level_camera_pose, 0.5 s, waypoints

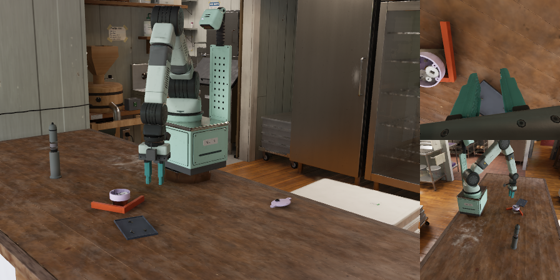R -175 486 1489, 0 100 0, 99 0 -17, 32. Camera 597, 0 23 97, 100 -1 0
R456621622500600500599500483032

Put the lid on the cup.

R506621628500600500594500534032
